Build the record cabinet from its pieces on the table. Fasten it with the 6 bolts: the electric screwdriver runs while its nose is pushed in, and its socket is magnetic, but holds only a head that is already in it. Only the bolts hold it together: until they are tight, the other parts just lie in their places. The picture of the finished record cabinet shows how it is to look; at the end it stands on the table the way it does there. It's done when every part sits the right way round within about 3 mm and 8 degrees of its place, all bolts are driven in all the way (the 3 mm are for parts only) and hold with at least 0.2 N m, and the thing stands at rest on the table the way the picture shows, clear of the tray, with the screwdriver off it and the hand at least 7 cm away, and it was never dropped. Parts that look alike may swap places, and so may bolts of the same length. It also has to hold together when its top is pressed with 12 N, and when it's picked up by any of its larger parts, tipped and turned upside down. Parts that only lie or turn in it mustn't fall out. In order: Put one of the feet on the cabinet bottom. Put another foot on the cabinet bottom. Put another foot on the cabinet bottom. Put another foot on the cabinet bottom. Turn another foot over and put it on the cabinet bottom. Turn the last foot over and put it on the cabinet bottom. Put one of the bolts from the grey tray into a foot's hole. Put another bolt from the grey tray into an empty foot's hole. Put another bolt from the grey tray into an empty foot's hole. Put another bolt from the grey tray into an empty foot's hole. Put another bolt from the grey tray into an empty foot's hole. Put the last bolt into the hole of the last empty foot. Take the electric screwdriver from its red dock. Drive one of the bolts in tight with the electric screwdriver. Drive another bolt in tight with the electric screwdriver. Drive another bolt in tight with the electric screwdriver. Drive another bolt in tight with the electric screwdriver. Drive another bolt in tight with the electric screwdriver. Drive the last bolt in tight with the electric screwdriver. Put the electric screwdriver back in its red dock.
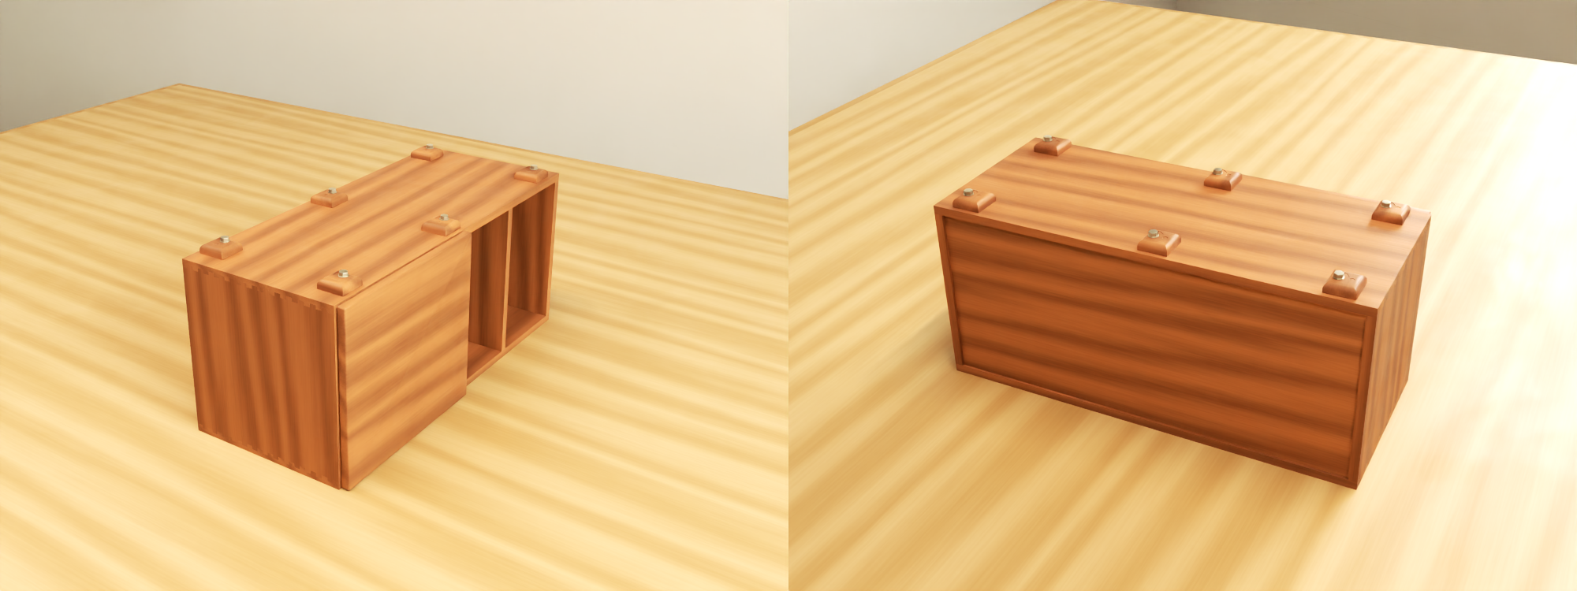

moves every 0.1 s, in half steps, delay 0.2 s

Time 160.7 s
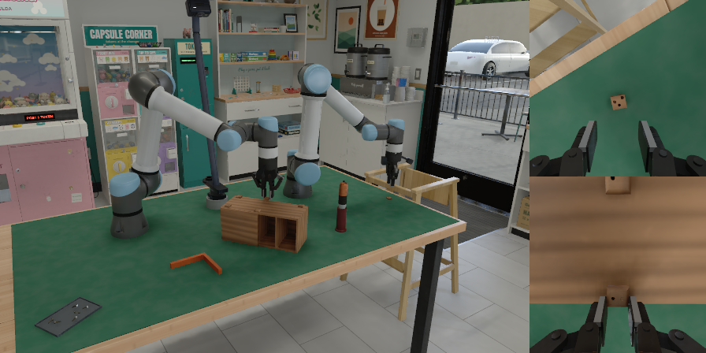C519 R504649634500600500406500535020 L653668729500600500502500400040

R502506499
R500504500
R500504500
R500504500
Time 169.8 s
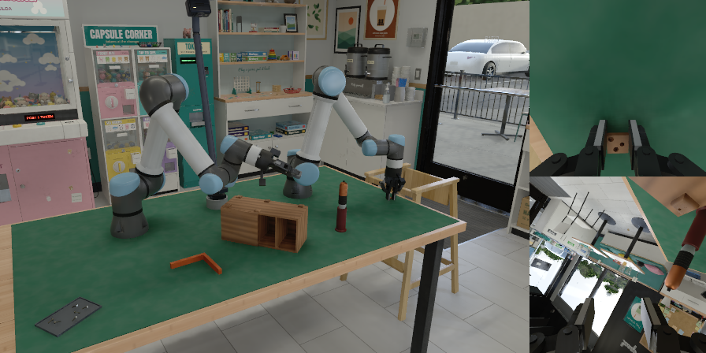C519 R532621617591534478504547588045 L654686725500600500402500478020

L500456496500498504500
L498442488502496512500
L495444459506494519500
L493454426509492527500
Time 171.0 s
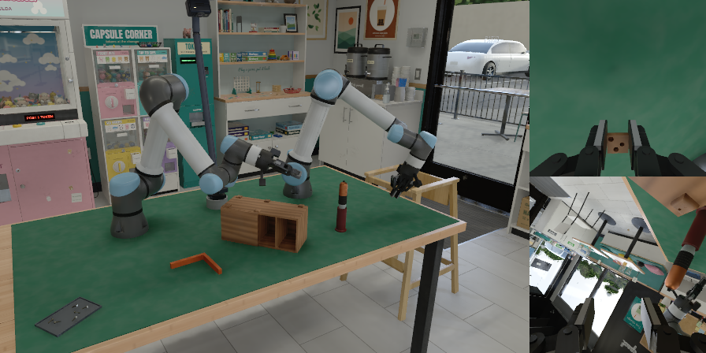C519 R532621617591534477504547588045 L647669689461591510413467464020

L451476406512492533500
L447476411512492533500
L443474413513492532500
L442472418513492532500
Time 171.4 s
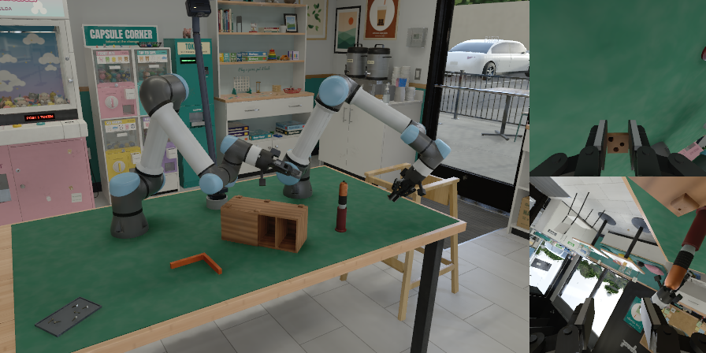C519 R532621617591534477504547588045 L638665669441580515424453455020

L436470419513492532500
L432470421514492533500
L430470425516492532500
L427472431515494531500
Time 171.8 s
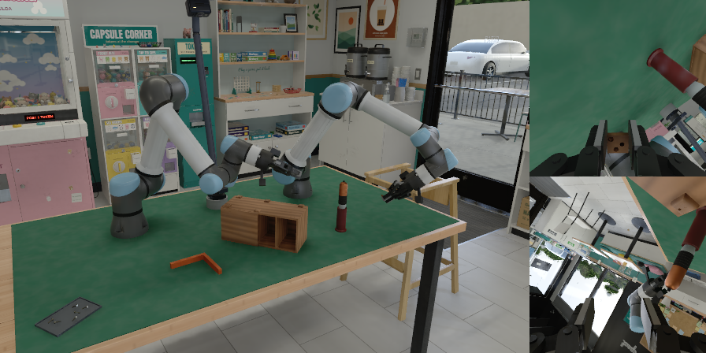C519 R532621617591534477504547588045 L626658651425564519438443446020

L421470434515494531500
L418470436516494532500
L418470441516494532500
L416470444516496532500
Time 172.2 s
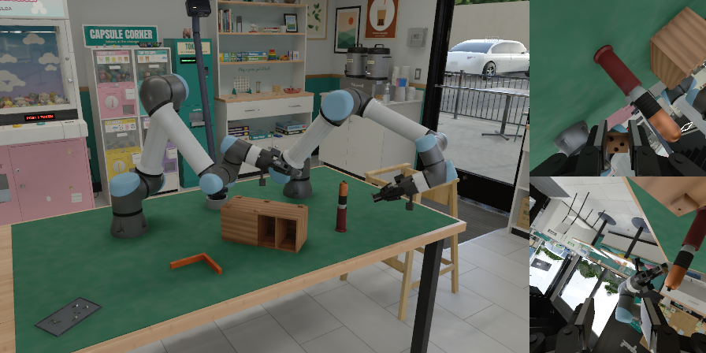C519 R532621617591534477504547588045 L610652636413544522453438437020

L413472448515496531500
L412472451517496530500
L411472452518496531500
L408474456518498531500
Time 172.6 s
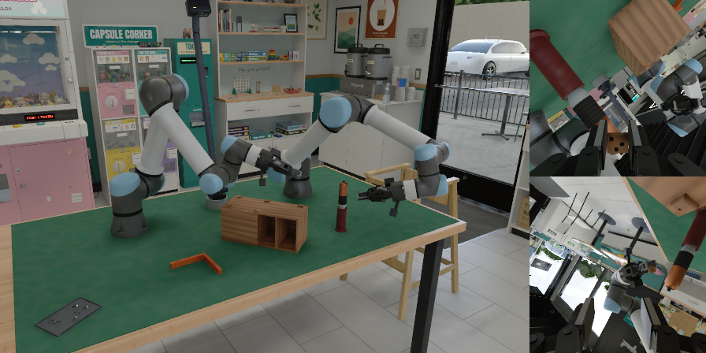C519 R532621617591534477504547588045 L592645625405522523468437429020

L403474459518498531500
L403476463517498530500
L401476471517500530500
L403476479517500530500
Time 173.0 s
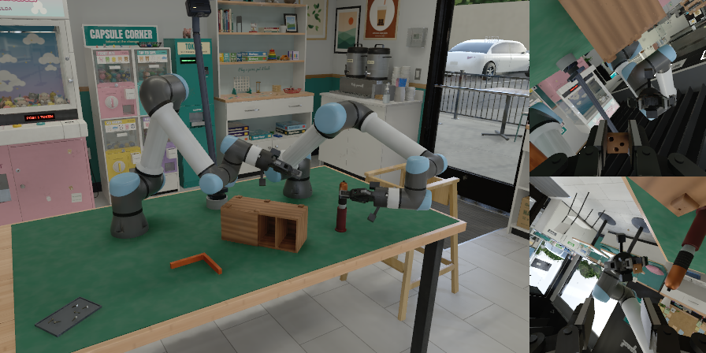C519 R532621617591534477504547588045 L572639615403499524481442421020

L411476489516500528500
L420480497514500524500
L431482505510500517500
L447484507507500512500
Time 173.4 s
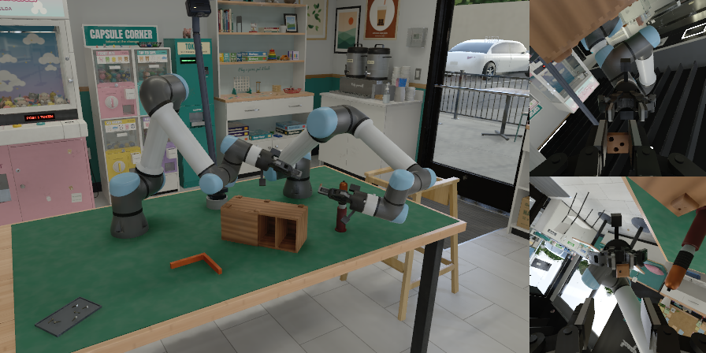C519 R532621617591534477504547588045 L552634611406476523492449415020

L461486508
L474492508
L484494504
hold
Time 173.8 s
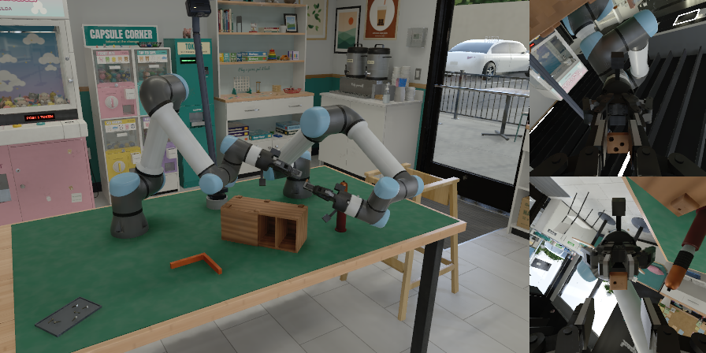C519 R532621617591534478504547588045 L540630612408466521497453412020

hold
hold
hold
hold
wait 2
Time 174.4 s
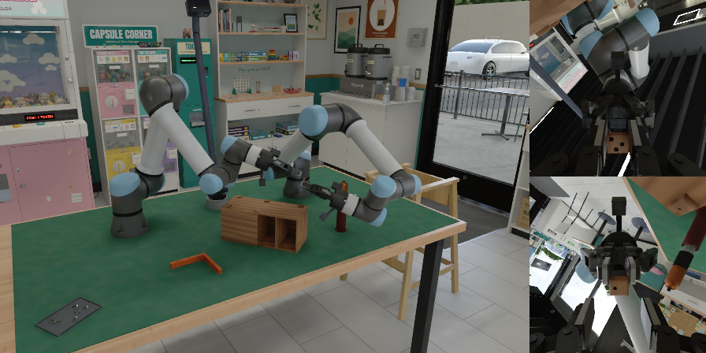C519 R532621617591534478504547588045 L538630613408466521497453412020

R500500500500500500485
R502502499
R506504499
R508506498
R509506500
R509504500
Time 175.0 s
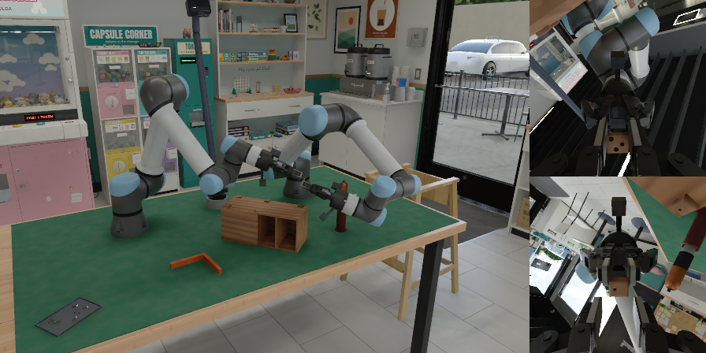C519 R533622617591534478504547588030 L538630613408466521497453412020

R508504498
R508504498
R506502499
R503500498
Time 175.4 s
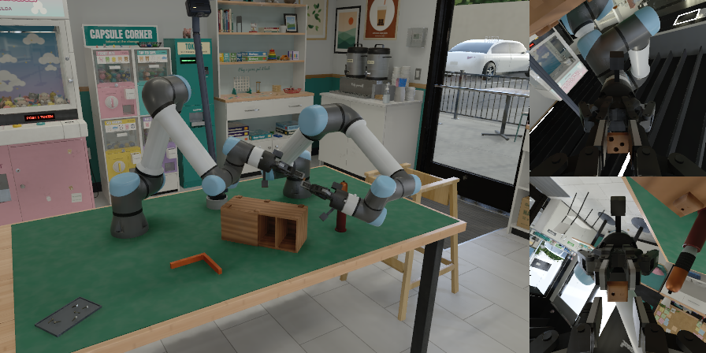C519 R534623617591534477504547588030 L538630613408466521497453412020

R503502498
R502502499500500500494
hold
hold
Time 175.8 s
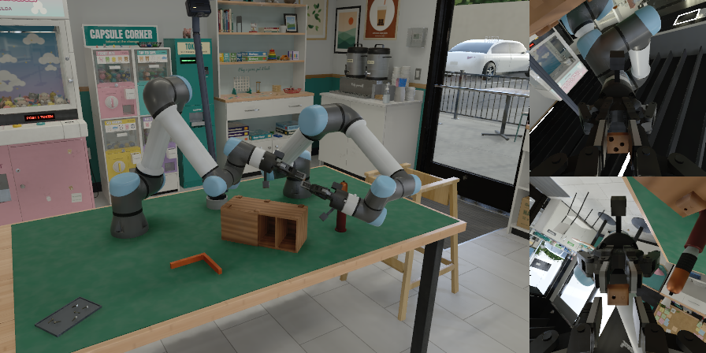C519 R536623616591534477504547588030 L538630613408466521497453412020

hold
R500500500500500500496
hold
R500500500500500500493
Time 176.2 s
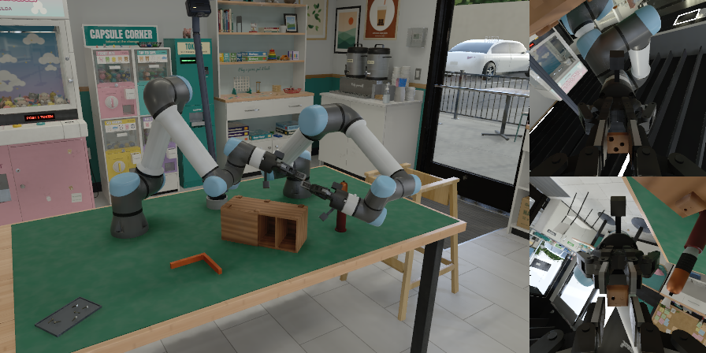C519 R536623616591534477504547588024 L538630613408466521497453412020

hold
hold
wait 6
R500500500500500500514
R500498500500500500510
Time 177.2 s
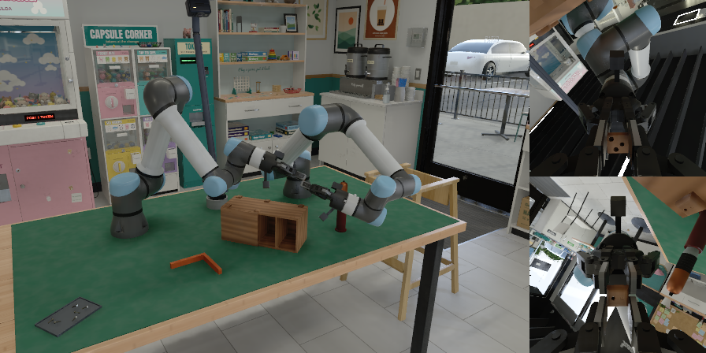C519 R535623616591534477504547588020 L538630613408466521497453412020

hold
hold
hold
R501502502
